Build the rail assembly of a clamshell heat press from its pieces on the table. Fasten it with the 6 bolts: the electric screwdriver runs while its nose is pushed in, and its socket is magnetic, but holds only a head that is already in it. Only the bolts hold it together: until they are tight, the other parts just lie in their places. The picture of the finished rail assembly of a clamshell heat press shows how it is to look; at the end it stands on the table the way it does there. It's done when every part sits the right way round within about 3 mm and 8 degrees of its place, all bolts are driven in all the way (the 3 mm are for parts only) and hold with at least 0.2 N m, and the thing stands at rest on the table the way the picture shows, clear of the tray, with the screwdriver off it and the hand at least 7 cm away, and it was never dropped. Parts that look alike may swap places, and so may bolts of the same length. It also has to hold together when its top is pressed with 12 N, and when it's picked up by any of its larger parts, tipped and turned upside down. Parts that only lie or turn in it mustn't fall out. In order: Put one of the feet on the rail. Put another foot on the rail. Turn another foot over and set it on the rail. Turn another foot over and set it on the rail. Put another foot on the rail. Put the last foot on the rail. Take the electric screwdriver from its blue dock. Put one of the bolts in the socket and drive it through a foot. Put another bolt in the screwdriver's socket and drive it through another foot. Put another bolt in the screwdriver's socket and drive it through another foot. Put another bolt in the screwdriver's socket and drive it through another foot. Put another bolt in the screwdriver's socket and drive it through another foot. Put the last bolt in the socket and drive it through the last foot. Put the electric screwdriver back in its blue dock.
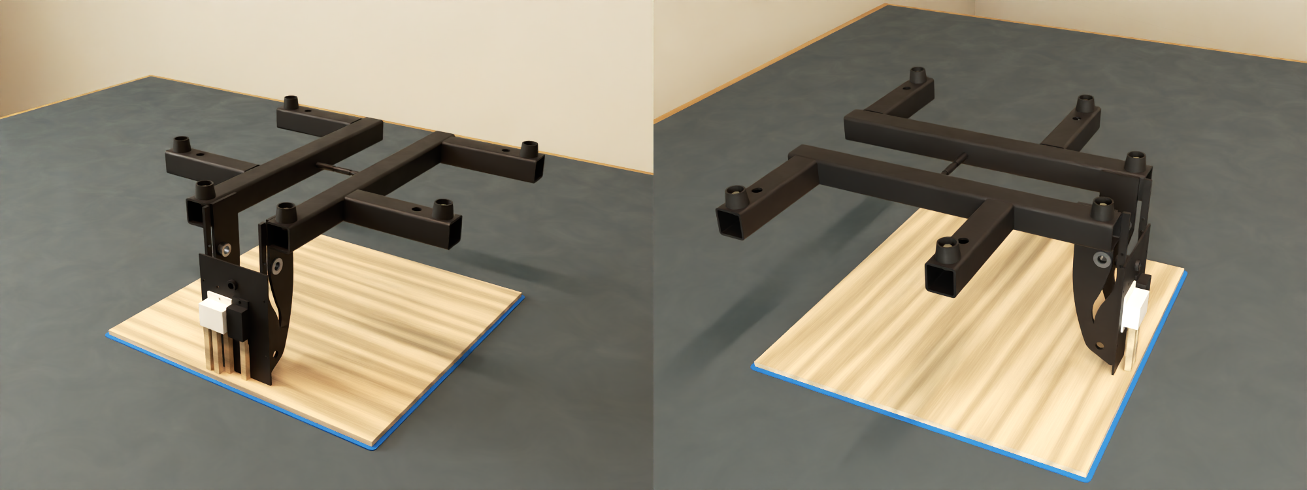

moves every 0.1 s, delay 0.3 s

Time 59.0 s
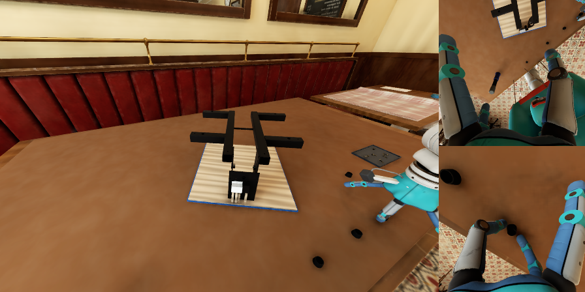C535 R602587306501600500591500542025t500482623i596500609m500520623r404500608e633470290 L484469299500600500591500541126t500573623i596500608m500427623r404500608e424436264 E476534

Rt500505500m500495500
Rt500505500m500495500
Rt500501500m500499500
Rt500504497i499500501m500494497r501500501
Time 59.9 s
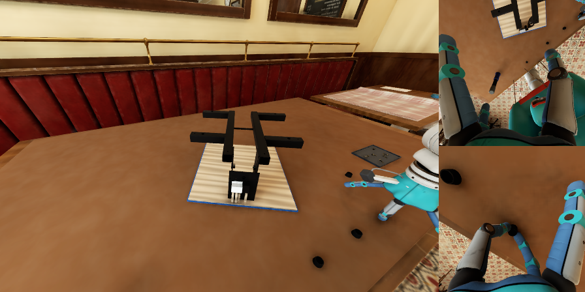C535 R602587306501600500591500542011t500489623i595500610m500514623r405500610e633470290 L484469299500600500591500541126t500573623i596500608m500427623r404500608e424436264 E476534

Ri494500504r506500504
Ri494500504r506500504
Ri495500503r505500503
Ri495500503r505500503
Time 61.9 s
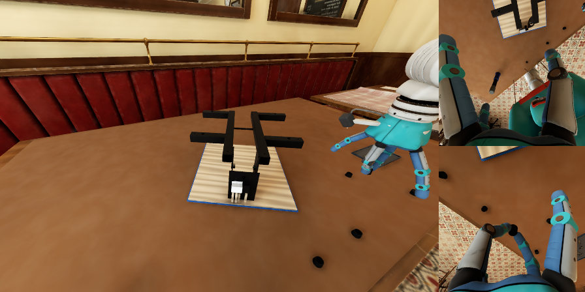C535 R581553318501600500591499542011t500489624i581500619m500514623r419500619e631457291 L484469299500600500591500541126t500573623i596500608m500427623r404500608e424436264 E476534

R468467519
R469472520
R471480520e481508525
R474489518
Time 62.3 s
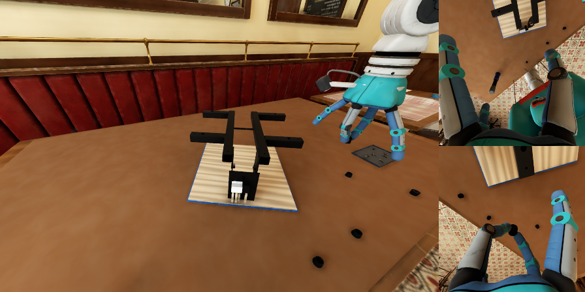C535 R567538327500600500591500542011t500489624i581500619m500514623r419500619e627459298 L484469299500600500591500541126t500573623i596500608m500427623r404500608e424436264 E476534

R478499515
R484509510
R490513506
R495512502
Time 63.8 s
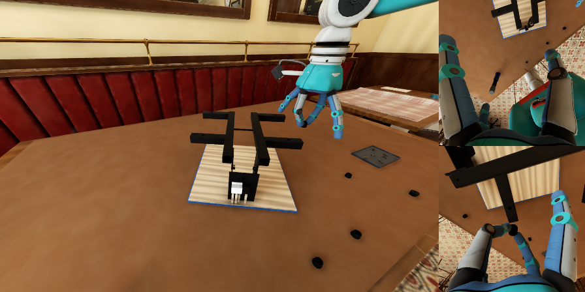C534 R554540339500600500591500541011t500489624i581500619m500514623r419500619e619470312 L487472301500600500591500541126t500573623i596500608m500427623r404500608e427438266 E476534

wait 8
R500500499
R500505499
R500511499
R499515499
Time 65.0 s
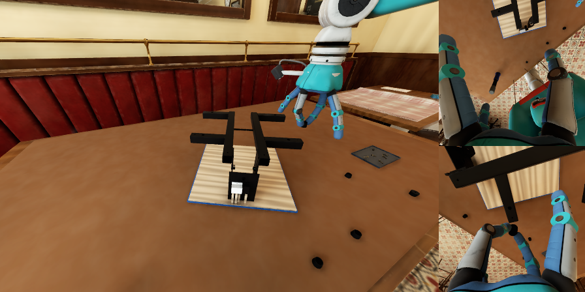C534 R554540339500600500591500541011t500489624i581500619m500514623r419500619e619471312 L487472301500600500591500541126t500573623i596500608m500427623r404500608e427438266 E476534

R499517499
R500514499
R500510499
R500506499
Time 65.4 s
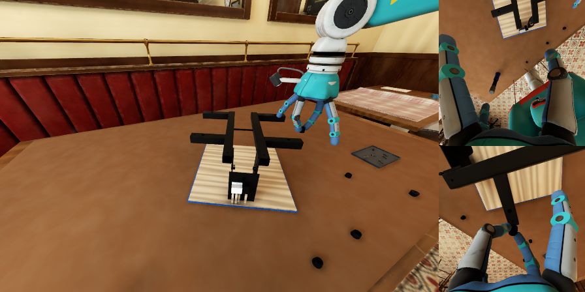C534 R554546339500600500591500541011t500489624i581500619m500514623r419500619e618474313 L487472301500600500591500541126t500573623i596500608m500427623r404500608e427438266 E476534

R500502499
hold
R500499499t500503498m500495497
Rt500501500m500499500
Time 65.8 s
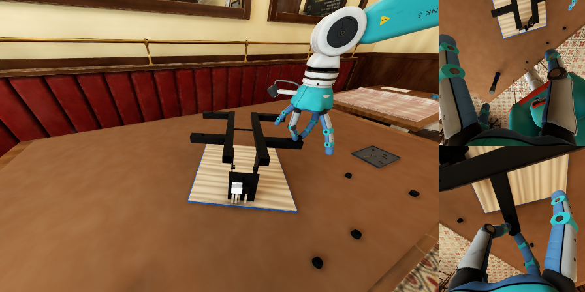C534 R554551339500600500591500541011t500489624i581500619m500514623r419500619e618476313 L487472301500600500591500541126t500573623i596500608m500427623r404500608e427438266 E476534

Rt500499500m500501500
Rt500497500m500502500
Rt500496500m500504500
Rt500492500i503500498m500506500r497500498
Rt500488500i509500495m500510500r491500495
Ri511500493m500507500r489500493
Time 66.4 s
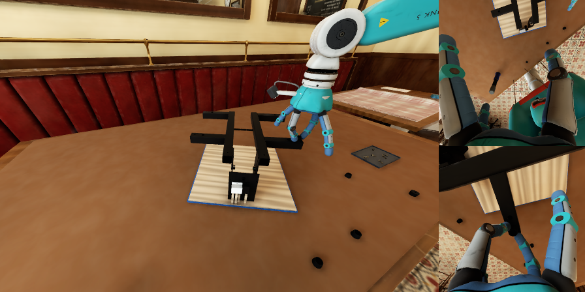C534 R553551339500600500591500541016t500487624i581500619m500516623r419500619e618476313 L487472301500600500591500541126t500573623i596500608m500427623r404500608e427438266 E476534

Ri510500492r490500492
Ri505500496r495500496
Ri503500497r497500497
Ri503500497r497500497
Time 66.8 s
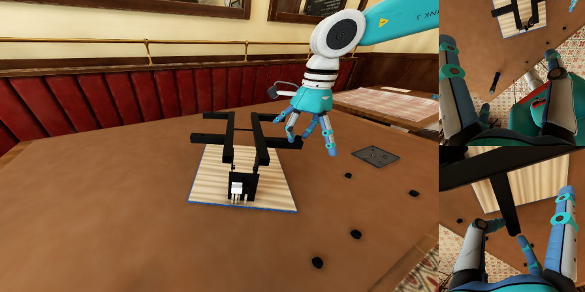C534 R553551339500600500591500541035t500475624i591500613m500524623r409500613e618476313 L487472301500600500591500541126t500573623i596500608m500427623r404500608e427438266 E476534

Ri503500497r497500497
Ri504500496r496500496
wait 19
R501493499
R501486500
R502480500
R504476499
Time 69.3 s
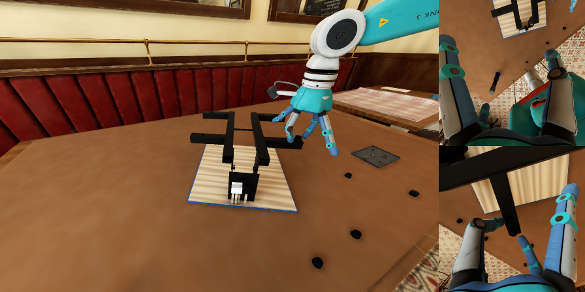C534 R554551338500600500591500541037t500475624i592500612m500525624r408500612e618476313 L487472301500600500591500541126t500573623i596500608m500427623r404500608e427438266 E476534

R513479500
R525486502
R536500502
R544512502
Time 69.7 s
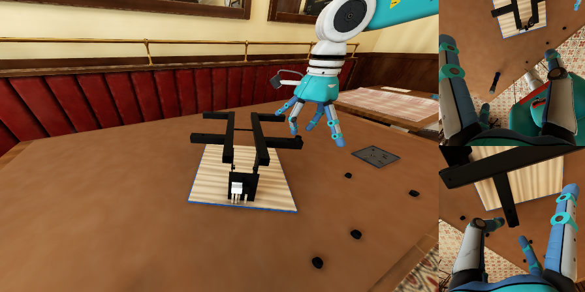C534 R555543339500600500591500541037t500475624i592500612m500525624r408500612e621471311 L487472301500600500591500541126t500573623i596500608m500427623r404500608e427438266 E476534

R547521503
R546525503
R544528503
R542530503
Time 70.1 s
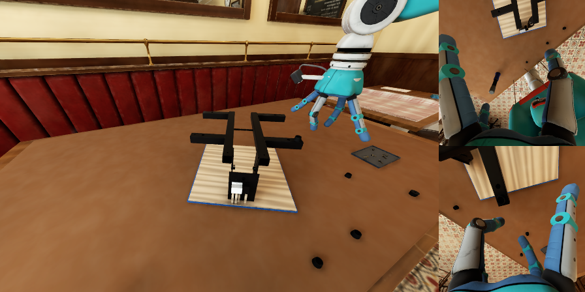C534 R571545340500600500591500541037t500475624i592500612m500525624r408500612e629466302 L487472301500600500591500541126t500573623i596500608m500427623r404500608e427438266 E476534

R541530503
R540530503
R537532503
R533533503e499512502
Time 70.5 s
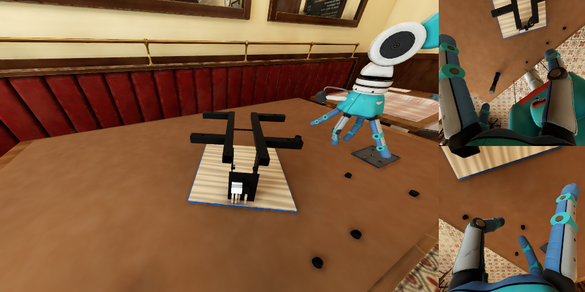C534 R590558342500600499591501541037t500475624i592500612m500525624r408500612e633466297 L487472301500600500591500541126t500573623i596500608m500427623r404500608e427438266 E476534

R526530501
R518524500
R511517498
R505512499
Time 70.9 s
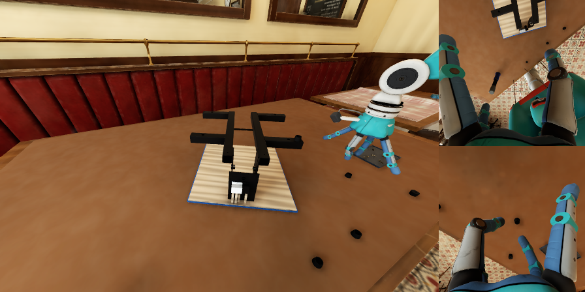C534 R606573343500600499591500541037t500475624i592500612m500525624r408500612e633471297 L487472301500600500591500541126t500573623i596500608m500427623r404500608e427439266 E476534

R502506499
hold
R500498500
hold
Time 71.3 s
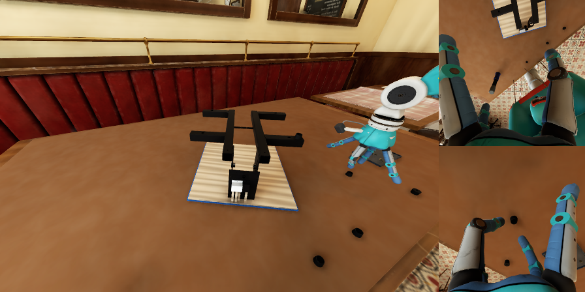C535 R606577342500600499591500542037t500475624i592500612m500525624r408500612e629471297 L484468299500600500591500541126t500573623i596500608m500427623r404500608e424435264 E476534

hold
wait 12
R501501500
R502507501
R503513501
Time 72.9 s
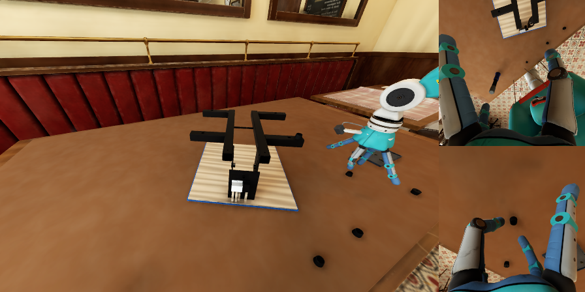C535 R606577342500600500591500542037t500475624i592500612m500525624r408500612e629471297 L484468299500600500591500541126t500573623i596500608m500427623r404500608e424435264 E476534

R503518500
R502517499
R501512499
R500507500
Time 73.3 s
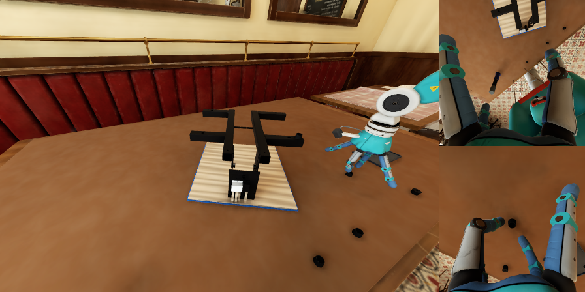C535 R607583343500600499591500542037t500475624i592500612m500525624r408500612e628476298 L484468299500600500591500541126t500573623i596500608m500427623r404500608e424435264 E476534

hold
R500499499
Rt500506500m500495500
Rm500494500
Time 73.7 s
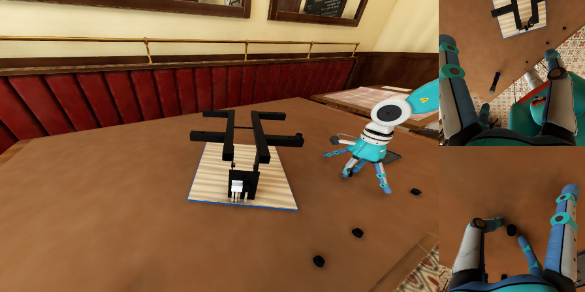C535 R607587343500600500591500542037t500475624i592500612m500525624r408500612e627479299 L484468299500600500591500541126t500573623i596500608m500427623r404500608e424435264 E476534

Rt500506500
Rt500506499m500494499
Rt500506499m500494499
Rt500506500m500494500
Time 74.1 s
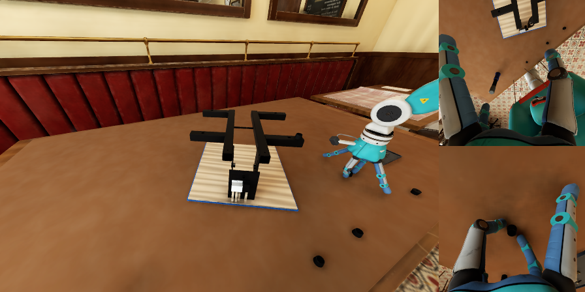C535 R607587343500600500591500542027t500480624i592500612m500520624r408500612e627479299 L484468299500600500591500541126t500573623i596500608m500427623r404500608e424435264 E476534

Rt500505500m500495500
Rt500505500m500495500
Rt500501499m500498499
Rt500504498i503500497m500494497r497500497
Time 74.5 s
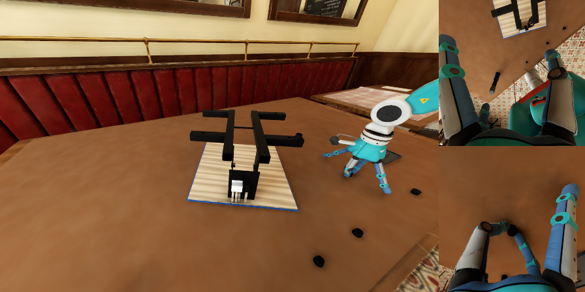C535 R607587343500600500591500542014t500487623i592500612m500514623r408500612e627479299 L484468299500600500591500541126t500573623i596500608m500427623r404500608e424435264 E476534

Rt500505496i501500499m500491495r499500499
Rt500506497i499500501r501500501
Ri498500502r502500502
Ri498500501r502500501
Ri498500501r502500501
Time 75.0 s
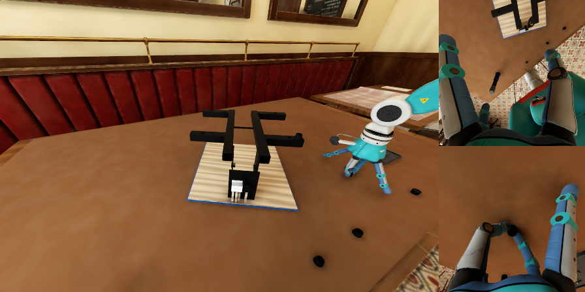C535 R607587343500600500591500542012t500488623i591500613m500513623r409500613e627479299 L484468299500600500591500541126t500573623i596500608m500427623r404500608e424435264 E476534

hold
Ri496500503r504500503
Ri495500503r505500503
hold
